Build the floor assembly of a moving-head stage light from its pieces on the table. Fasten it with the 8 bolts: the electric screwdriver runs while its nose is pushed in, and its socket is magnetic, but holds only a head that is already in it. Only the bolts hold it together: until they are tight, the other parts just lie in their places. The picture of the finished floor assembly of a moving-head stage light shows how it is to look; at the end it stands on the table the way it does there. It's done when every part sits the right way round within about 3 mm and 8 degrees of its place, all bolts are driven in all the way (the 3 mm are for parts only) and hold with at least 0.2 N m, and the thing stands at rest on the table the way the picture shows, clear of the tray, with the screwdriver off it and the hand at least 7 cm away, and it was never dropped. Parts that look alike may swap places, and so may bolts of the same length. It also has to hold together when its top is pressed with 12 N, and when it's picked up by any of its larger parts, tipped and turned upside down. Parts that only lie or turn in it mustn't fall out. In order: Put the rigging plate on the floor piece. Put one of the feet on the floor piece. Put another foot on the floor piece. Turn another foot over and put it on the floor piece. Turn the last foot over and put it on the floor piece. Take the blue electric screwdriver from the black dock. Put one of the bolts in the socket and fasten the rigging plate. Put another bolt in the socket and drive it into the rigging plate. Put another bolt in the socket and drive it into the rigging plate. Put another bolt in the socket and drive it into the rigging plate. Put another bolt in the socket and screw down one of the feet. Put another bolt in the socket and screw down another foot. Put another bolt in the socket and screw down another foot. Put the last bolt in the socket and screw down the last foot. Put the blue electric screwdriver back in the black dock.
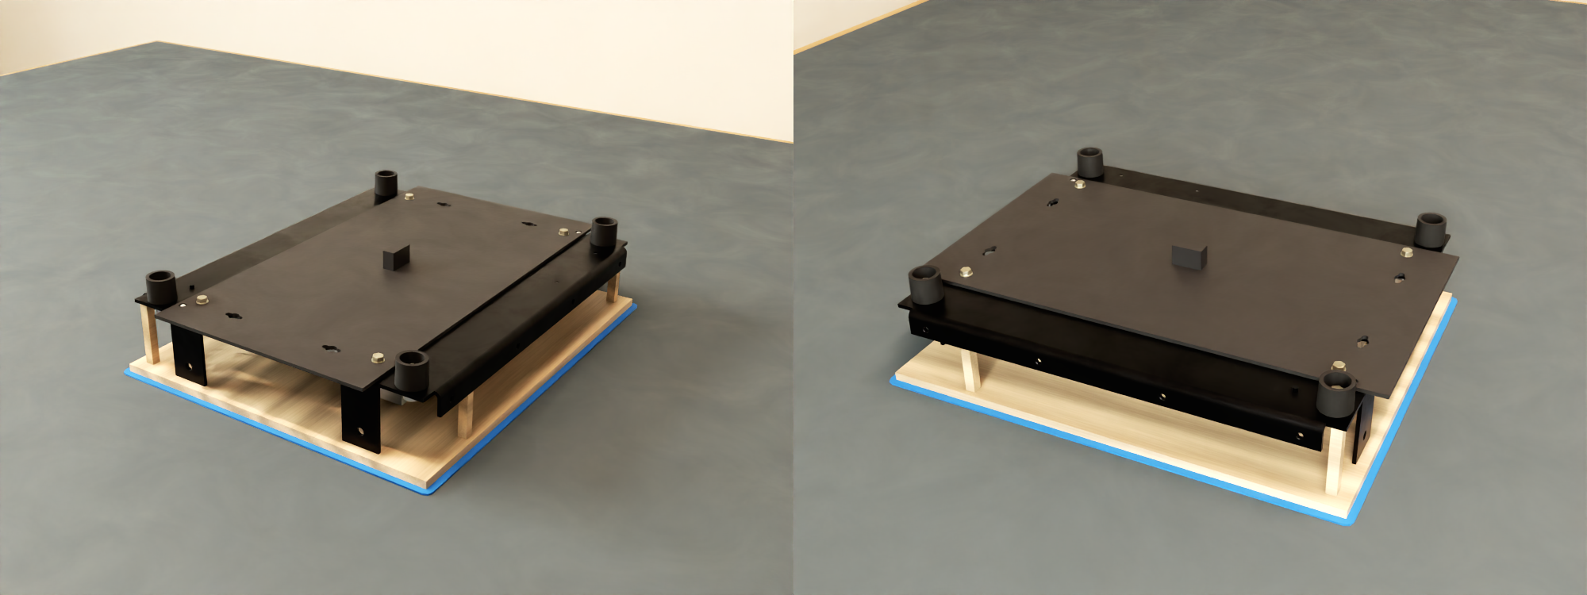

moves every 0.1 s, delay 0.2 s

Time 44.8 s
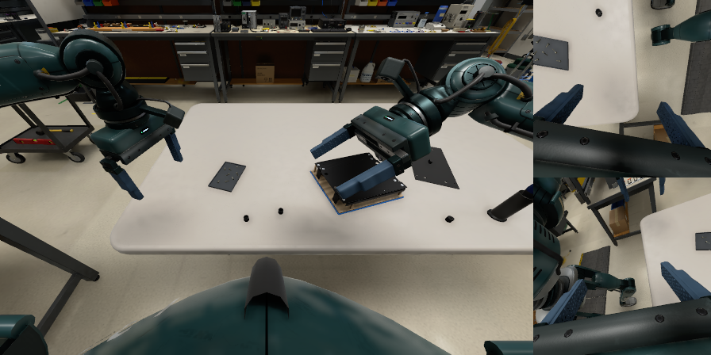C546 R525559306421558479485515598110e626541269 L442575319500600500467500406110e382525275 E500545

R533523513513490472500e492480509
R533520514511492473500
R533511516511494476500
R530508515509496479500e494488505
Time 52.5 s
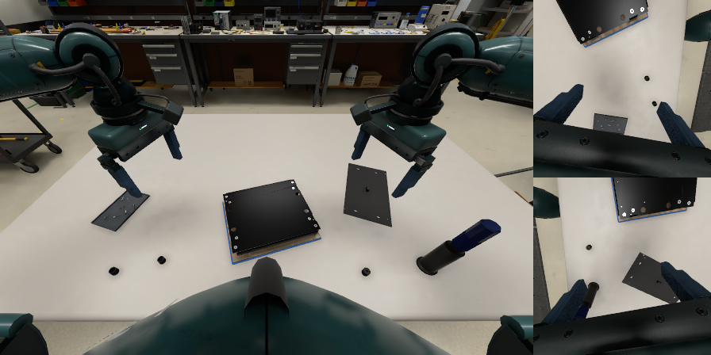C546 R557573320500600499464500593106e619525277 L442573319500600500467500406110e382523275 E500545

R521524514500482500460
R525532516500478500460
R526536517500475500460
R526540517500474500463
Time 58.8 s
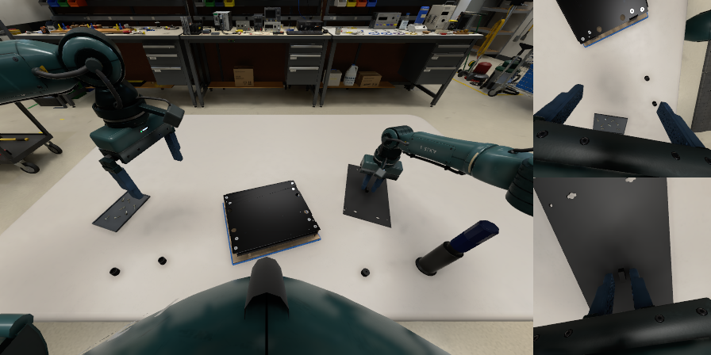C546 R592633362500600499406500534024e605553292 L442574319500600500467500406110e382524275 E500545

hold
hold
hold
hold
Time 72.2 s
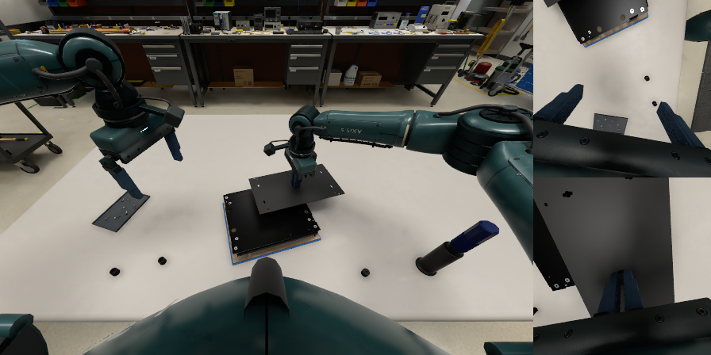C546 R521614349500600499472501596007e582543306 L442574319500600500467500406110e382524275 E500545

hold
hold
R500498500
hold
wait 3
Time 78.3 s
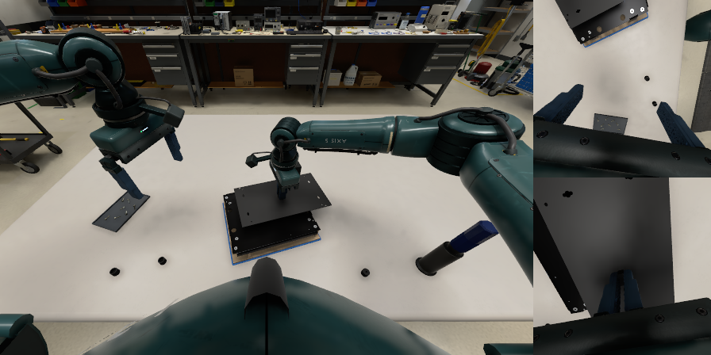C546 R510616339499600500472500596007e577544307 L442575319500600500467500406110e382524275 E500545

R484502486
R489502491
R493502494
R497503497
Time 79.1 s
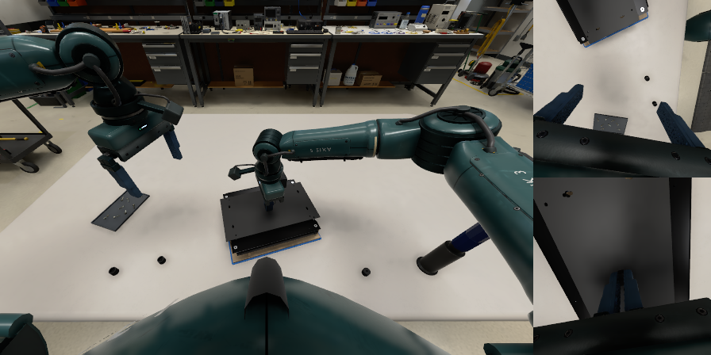C546 R501619331499600499471500596007e570544308 L442573319500600500467500406110e382523275 E500545

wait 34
R500500500
R500502499
R500503499501501500500
R500502499501502500500
R500500499500499500500
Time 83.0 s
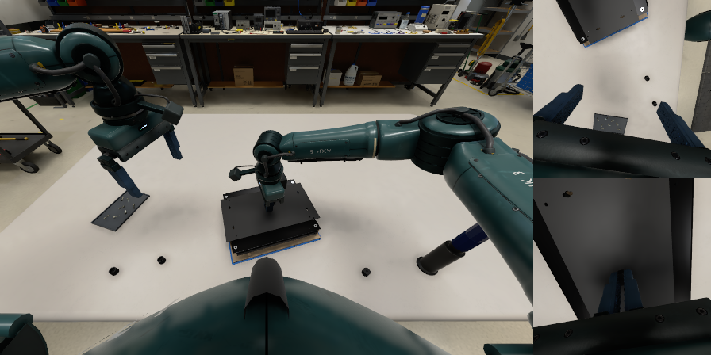C546 R501620331499600499472500596007e570545308 L442573319500600500467500406110e382523275 E500545

R500499499500496500500
R500499500
R500499501500498500500
R499499501500500500500
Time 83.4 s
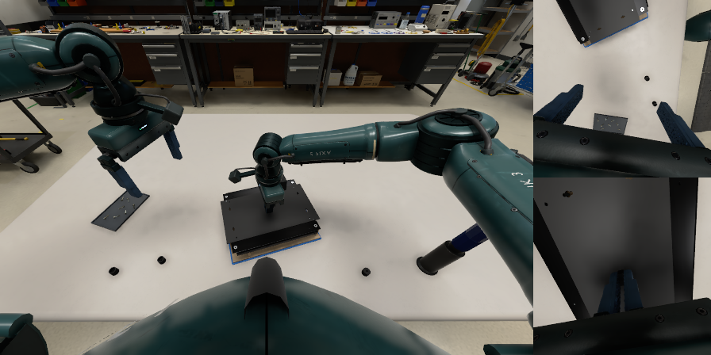C546 R501621331499600500471500596007e570545308 L442573319500600500467500406110e382523275 E500545

R499499501500504500500
hold
hold
R500499501501500500500
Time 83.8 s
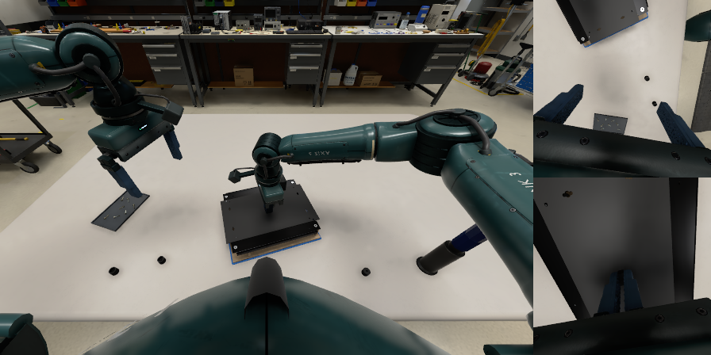C546 R501621331500600499472501596007e570545309 L442573319500600500467500406110e382523275 E500545

R501499501501497500500
R501499500500497500500
hold
R500499501500500500500
R498499501500503500500
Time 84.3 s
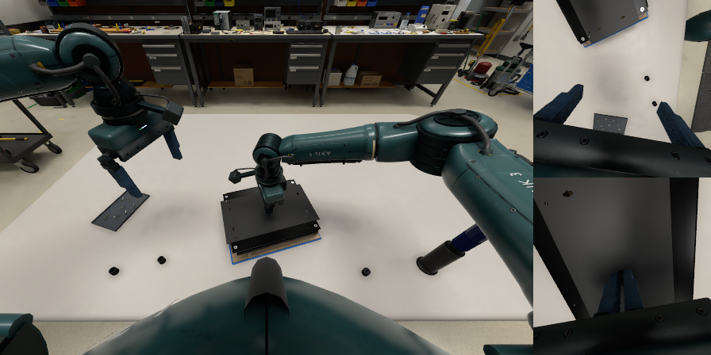C546 R501621331499600500471500596007e570545309 L442573319500600500467500406110e382523275 E500545

R498499501500504500500
hold
R500499501500500500500
R501499500500497500500
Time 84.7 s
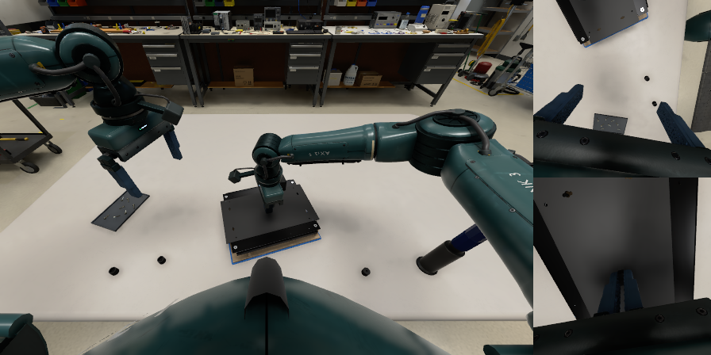C546 R501621331500600500472500596007e570545309 L442573319500600500467500406110e382523275 E500545

R502499500500496500500
hold
R501500501500500500500
R500500501500504500500
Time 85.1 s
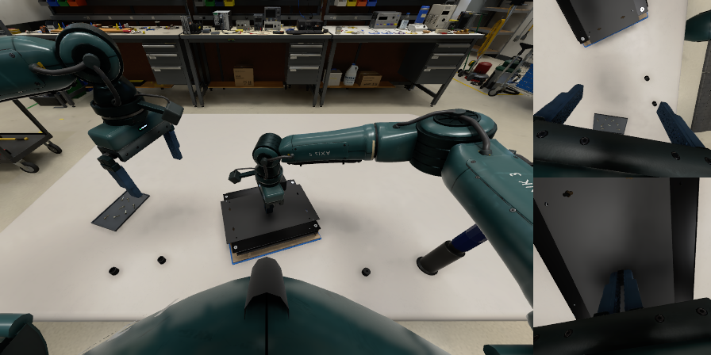C546 R501621331500600499471500596007e570545309 L442573319500600500467500406110e382523275 E500545

hold
hold
hold
R500501501500500500500
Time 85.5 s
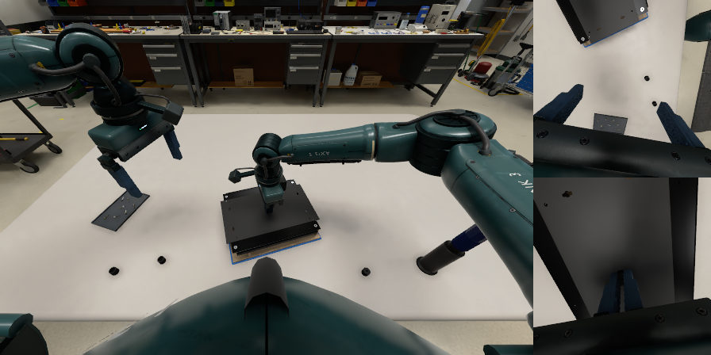C546 R501621331500600500472500596007e570545309 L442573319500600500467500406110e382523275 E500545

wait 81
R500503501500500500516
hold
hold
hold
hold
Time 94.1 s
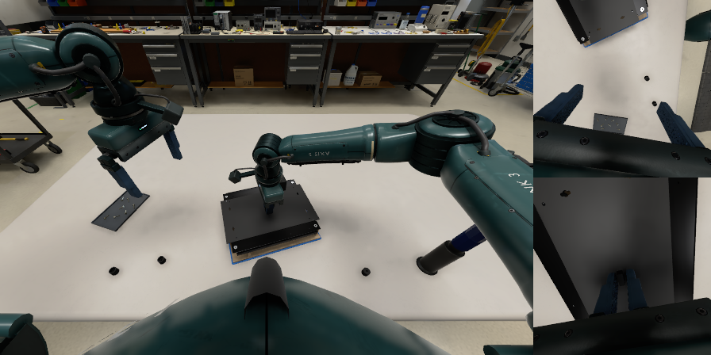C546 R501621331500600500472500596019e570546309 L442573319500600500467500406110e382523275 E500545

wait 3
R500500500 L501503500500498500500
R500498500 L503509500500495500500
R500494500 L507520500500490500460
R500489500 L510531500500485500460
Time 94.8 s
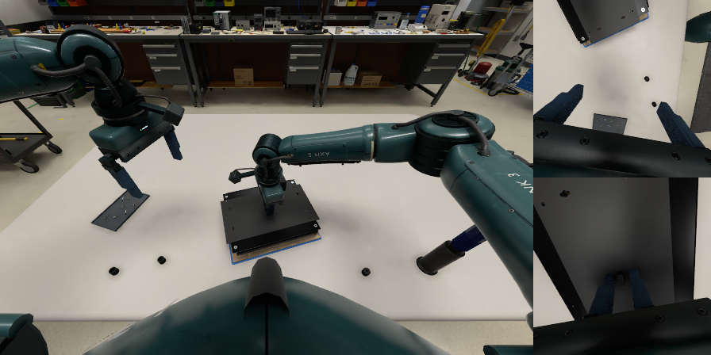C546 R501621331500600500472500596023e570546309 L443574319500600500469500405110e382524275 E500545

R502482499 L512541499500480500460
R507474499 L513549499500477500460
R514469500 L513550499500477500460e508514513
R523468500 L511545499501481500460
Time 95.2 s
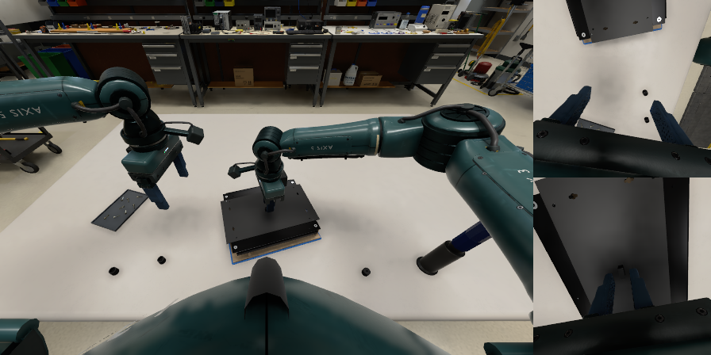C546 R501615331500600500472500596023e571543309 L447589319500600500493500400084e384527278 E500545

R533471500500500500500 L508536499501486499460
R540475501 L505524499500492499467
R545480501e539487483 L503513500500496500500
R549484500
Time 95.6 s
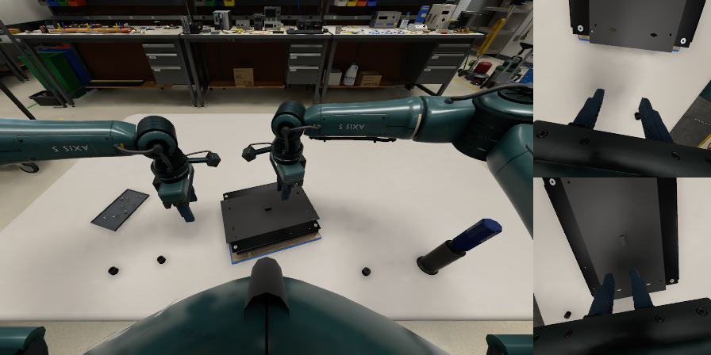C546 R513602331499600500472500596023e581536306 L451606318500600500518500402048e387533284 E500545

R550487500 L500501500
R550488500
R551490500
R553492501e534497472
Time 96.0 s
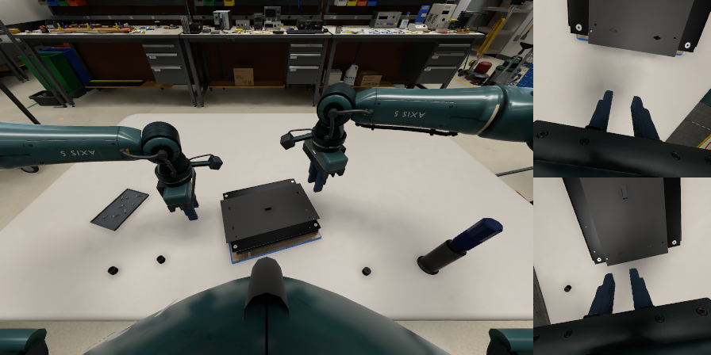C546 R534594332499600500471500596023e598531298 L452608318500600500520500402028e388534285 E500545

R553495501
R552498501
R548501500
R542503500
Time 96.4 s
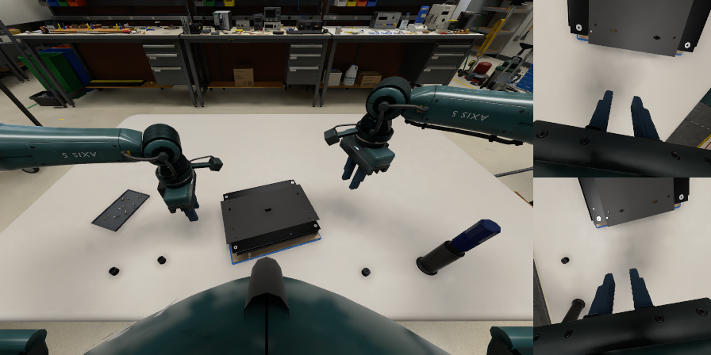C546 R556592332499600500471500596023e613532286 L452609318500600500520500402028e388535285 E500545

R532505500
R521505501
R512504501
R505502500
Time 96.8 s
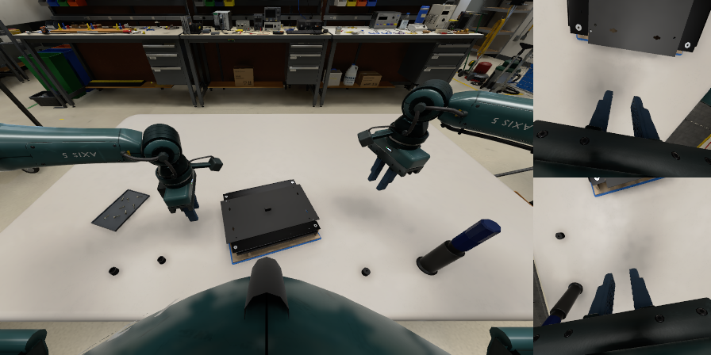C546 R572594332499600500471500596023e622534276 L452609318500600500520500402028e388535285 E500545

hold
hold
hold
hold
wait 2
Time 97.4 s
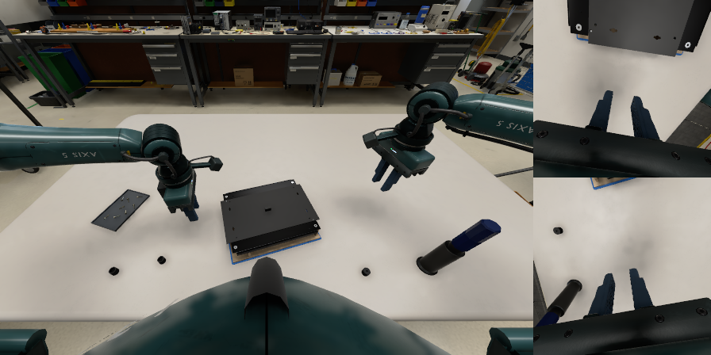C546 R574595332499600500471500596023e623535274 L452609318500600500520500402028e388535285 E500545

B499501500
B496506500
B490513500
B484521500
B479527500
B476530500
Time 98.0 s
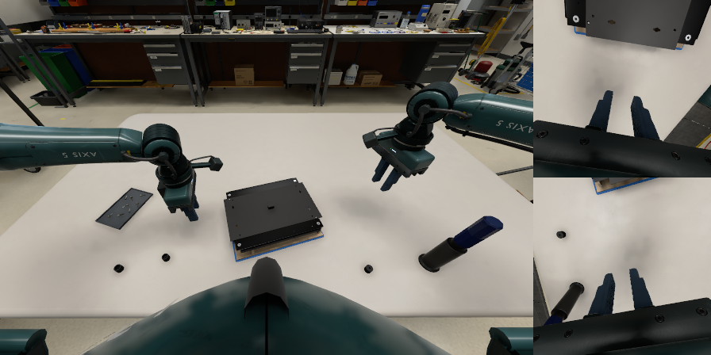C546 R574595332499600500471500596023e624535275 L451609318500600500520500402028e389535285 E500545

B475531500
B477530500
B481526500
B486519500
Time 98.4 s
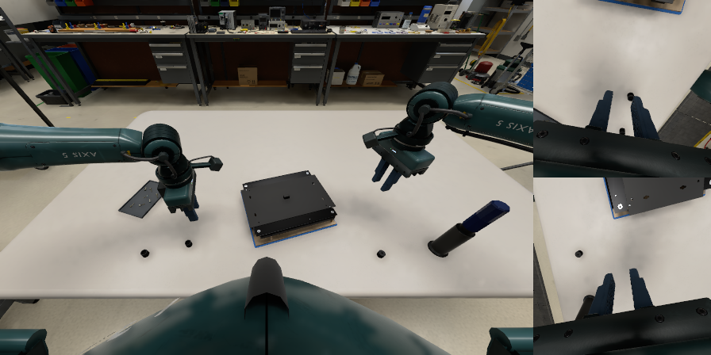C546 R574594332499600500471500596023e625535276 L452609318500600500520500402028e389535286 E500545

B491510500
hold
hold
hold
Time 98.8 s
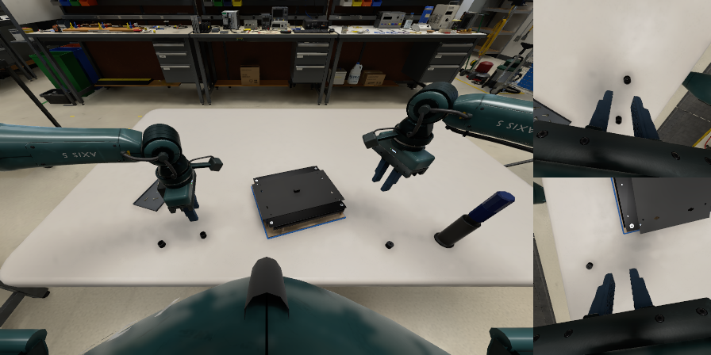C546 R574594332500600500472500596023e623535275 L452609318500600500520500402028e388535285 E500545

hold
hold
hold
hold
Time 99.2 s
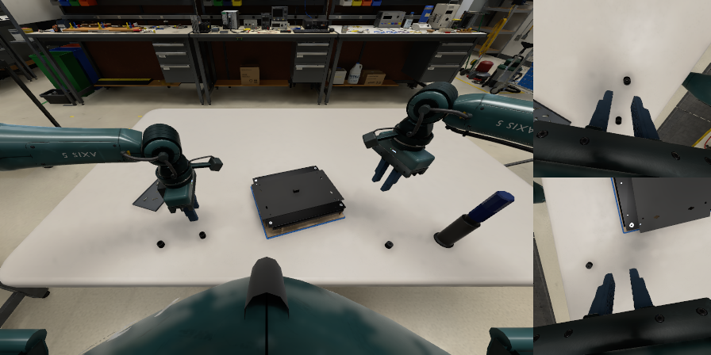C546 R574595332499600500471500596023e623535274 L452609318500600500520500402028e388535285 E500545

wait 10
L500502500
L499504499
L497509497
L496514495
L496518495
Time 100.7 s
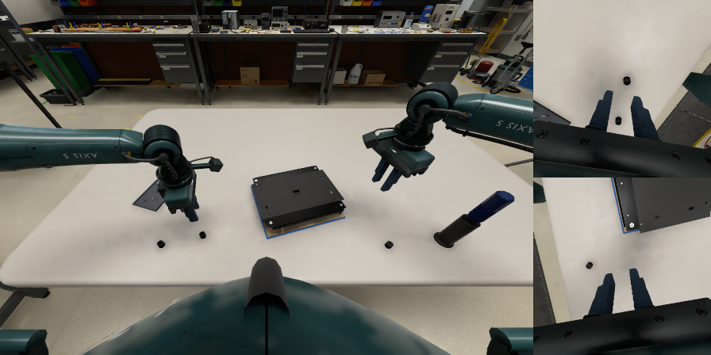C546 R574595332499600500471500596023e623535274 L451610318500600500520500402028e388535285 E500545

L496519496
L497517496
L498512497
L499506499
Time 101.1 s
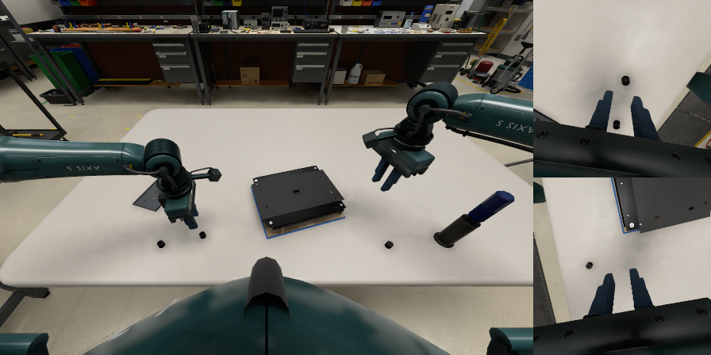C546 R574595332499600500471500596023e623535274 L450617316500600500520500402028e387538284 E500545

hold
hold
L500500500
hold
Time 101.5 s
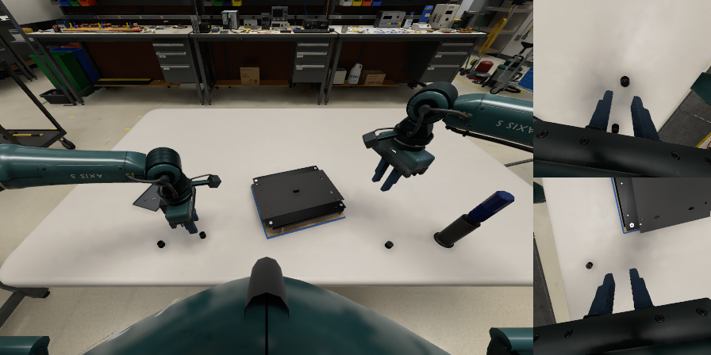C546 R574595332499600500471500596023e623535274 L449620315500600500520500402028e386540284 E500545

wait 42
L501503500
L503507500
L504512500
L505516500
L505519499
L504520499
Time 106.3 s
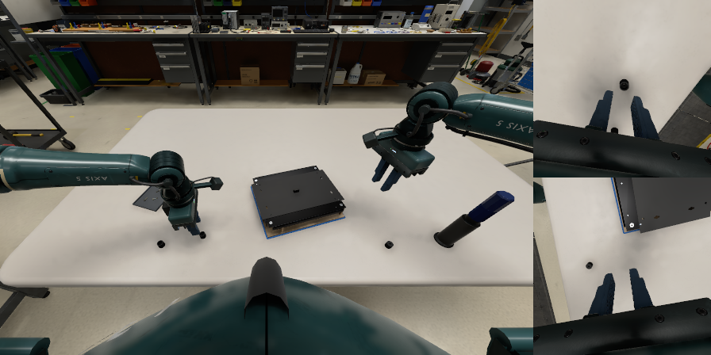C546 R574595332499600500471500596023e623535274 L450623315500600500520500402028e387541285 E500545

L502516499
L501511500
L501507500
L500504501
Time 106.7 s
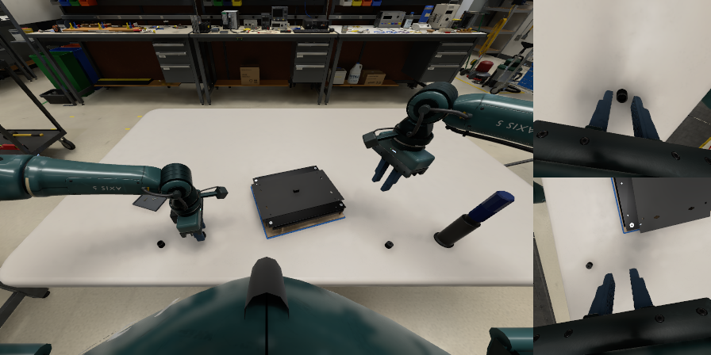C546 R574595332499600500471500596023e623535274 L452631315500600500520500402028e390545287 E500545

hold
L500500500
hold
hold
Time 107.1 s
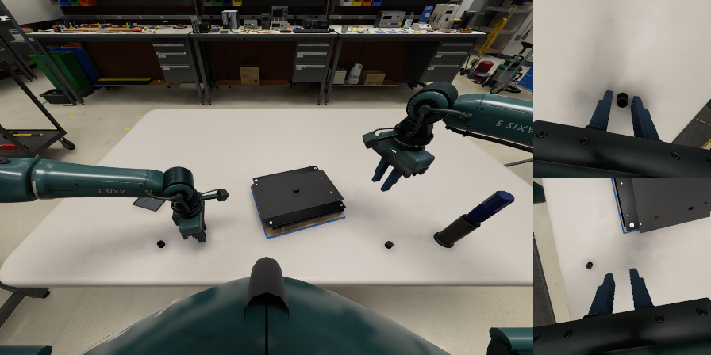C546 R574595332499600500471500596023e623535274 L452633315500600500520500402028e390547287 E500545

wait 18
L500500500500500500471
hold
hold
hold
hold
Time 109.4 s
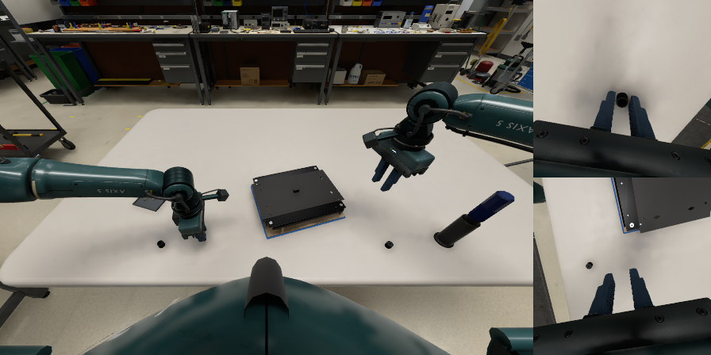C546 R574595332499600500471500596023e623535274 L452633315500600500520500402017e390547287 E500545

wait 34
L500498500
L500494500e500494501
Re500500500 L503487501500497500500
L508479501500493500500e502491502
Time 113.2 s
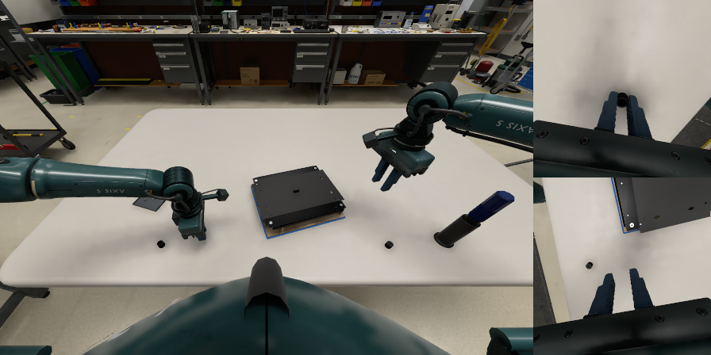C546 R574594332499600500471500596023e623535274 L452632315500600500520500402016e390546287 E500545

L517473502500488500500
L524474500500483500500
L534473502500479500500
L541477502500477500500
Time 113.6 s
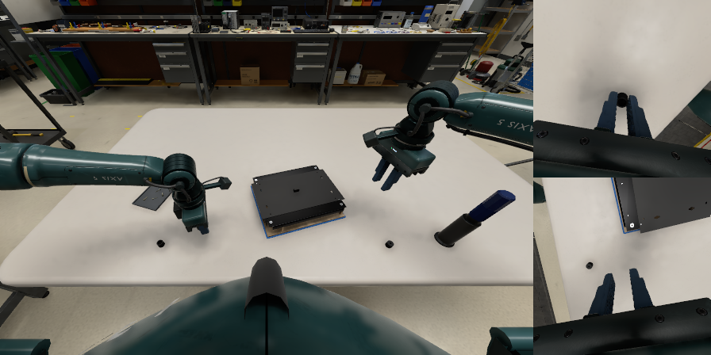C546 R574594332500600500471500596023e623535274 L457622316500600500533500406016e392542289 E500545

L544482502500476500500
L547486502500475500500e539494523
L548490502500476500500
L548493502500477500500
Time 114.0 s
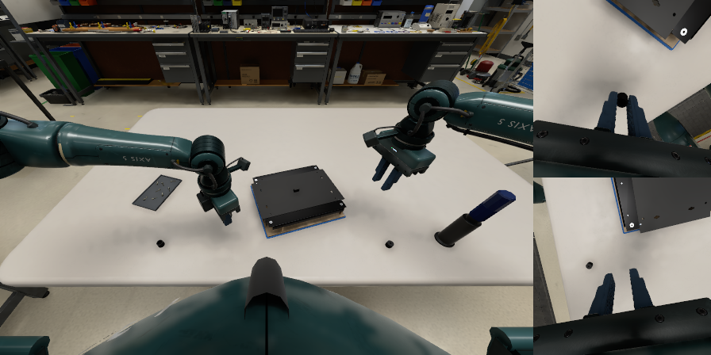C546 R574594332500600500471500596023e623535274 L475613316499600500563500423016e403539297 E500545

L545498502500480499500
L539501502500484499500
L529504501500490500500
L519504500501495500500
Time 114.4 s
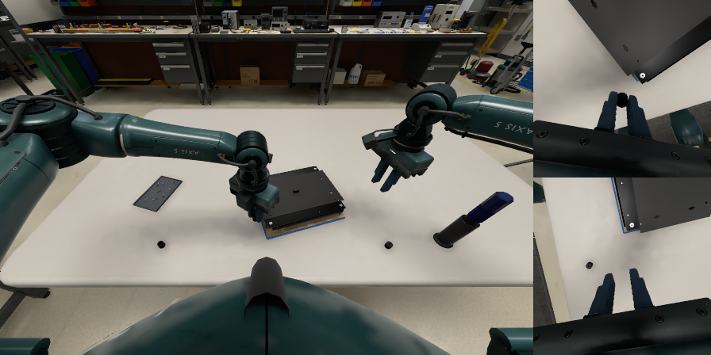C546 R574595332500600500471500596023e623535274 L494612317499600499584500446016e421540305 E500545

L509503500
L503501500
hold
hold
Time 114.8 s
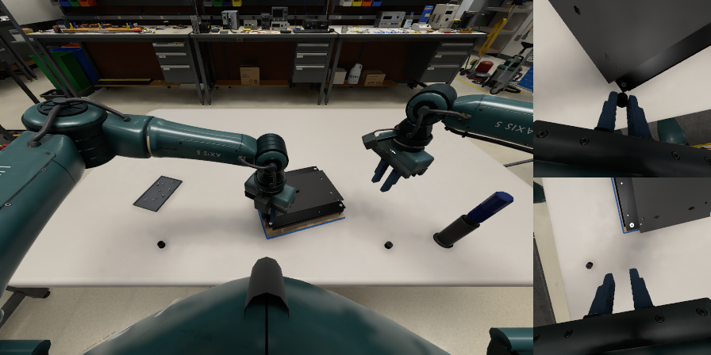C546 R574595332499600500471500596023e623535274 L502614317499600500588501452016e429541308 E500545

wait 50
L501502502
L502504503
L502506503
L502505502
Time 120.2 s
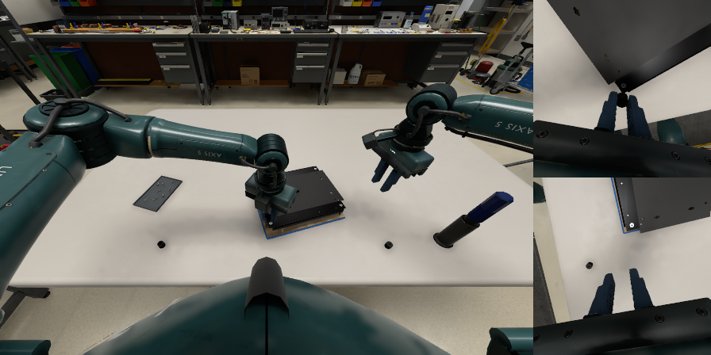C546 R574595332499600500471500596023e623535274 L502614318499600500588501452016e430542308 E500545

L502505502
L502505503
L501505502
L500505501
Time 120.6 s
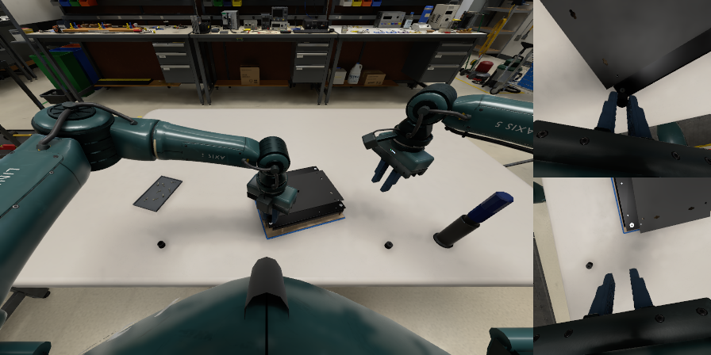C546 R574595332499600500471500596023e623535274 L503616319499600500588501452016e431543308 E500545

L500505501
L500506501
L500506500
L500506499
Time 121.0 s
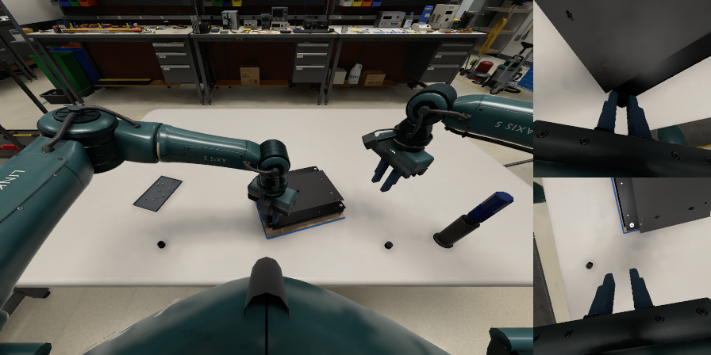C546 R574595332499600500471500596023e623535274 L503618319500600500588501452016e432544308 E500545

L500504500
L500503500
L500502500
L500502500
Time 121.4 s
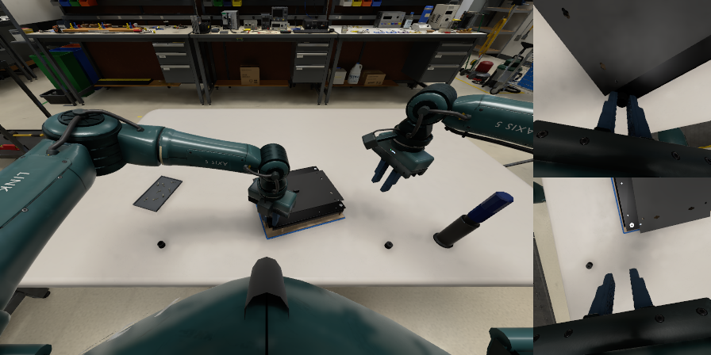C546 R574595332499600500471500596023e623535274 L503621319499600500588501452016e432545308 E500545

L500502500
L500500500
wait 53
L500500500500500500515
L500500501500500500512
hold
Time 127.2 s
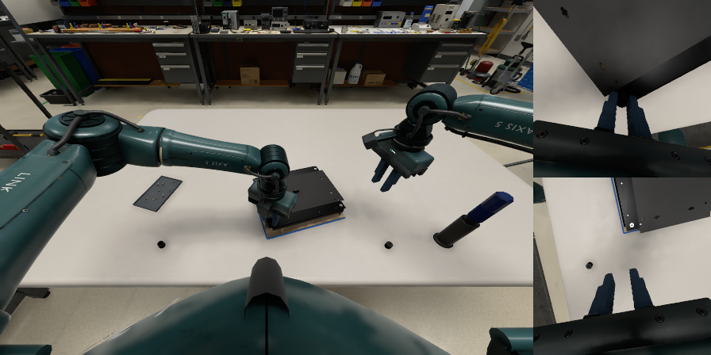C546 R574595332499600500471500596023e623535274 L503621319499600500588501452016e432546308 E500545

L501500500
hold
hold
hold
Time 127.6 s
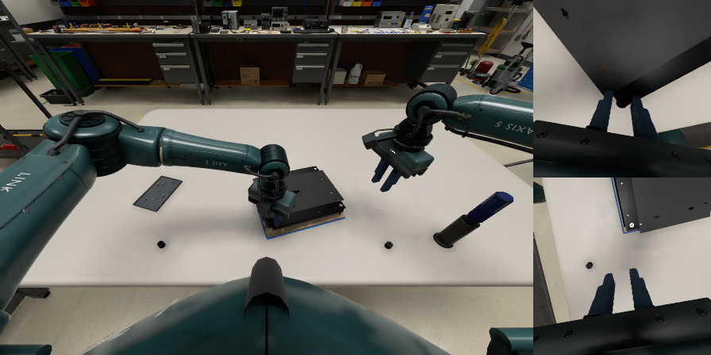C546 R574595332499600500471500596023e623535274 L503621319499600500588501452028e432546308 E500545

hold
L499498500
L499495500
L498492500
L492488499500502500500
L484484498499504500500
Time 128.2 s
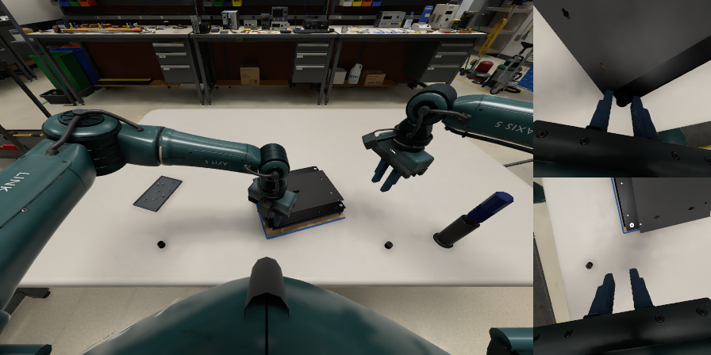C546 R574595332499600500471500596023e623535274 L503620319500600500588501452028e432545308 E500545

L473484496499508500500
L462487495500511500500
L453492493500512500500
L447495493500514500500
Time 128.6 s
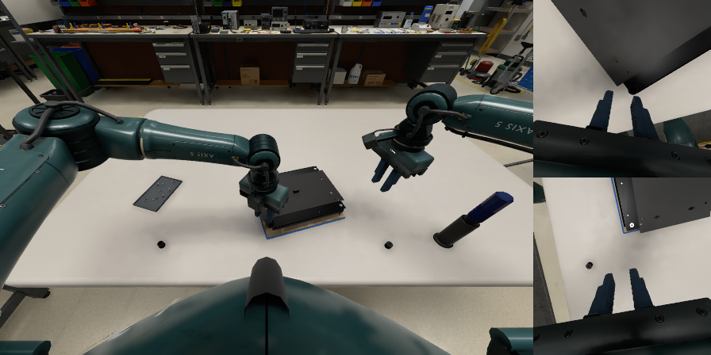C546 R574595332499600500471500596023e623535274 L496614318500600500584500446028e424542306 E500545

L446498493500515500500
L445501492500515501500
L445503491499514501500e456496468
L445503492499514500500
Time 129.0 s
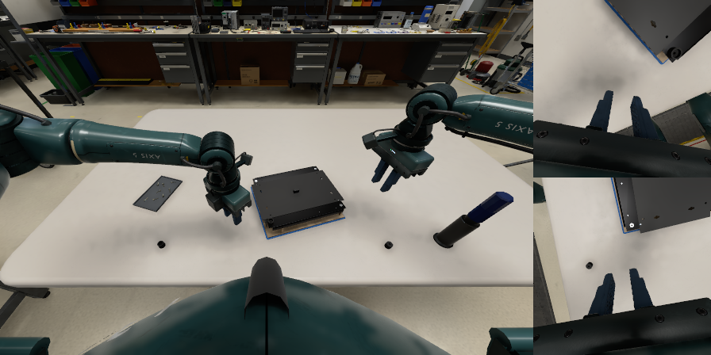C546 R574595332499600500471500596023e623535274 L474611316500600501572500430028e404539298 E500545

L446504492500514500500
L445506492500515501500
L447509493500514501500e470502459
L449511493499512501500
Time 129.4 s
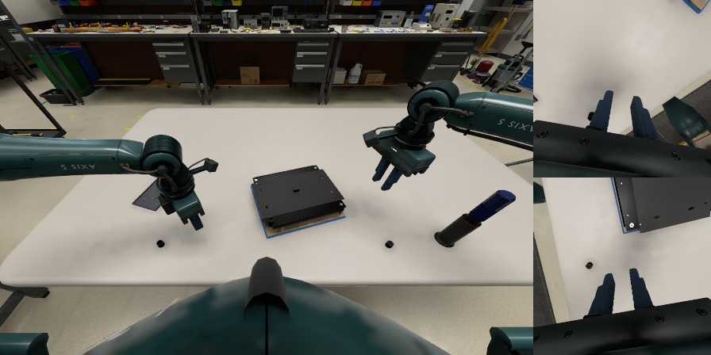C546 R574594332499600500471500596023e623535274 L451612312500600500556500417028e385538282 E500545

L455512495500509500500
L463512495500507500500
L475510496
L484507498
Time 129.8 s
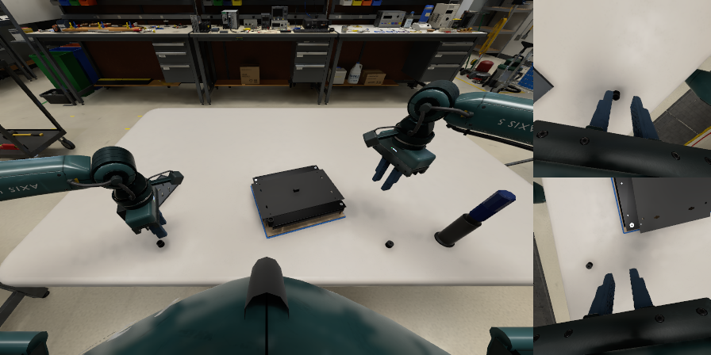C546 R574594332499600500471500596023e623535274 L429616309500600500540500408028e373540264 E500545

L492504500
hold
L500500500
hold
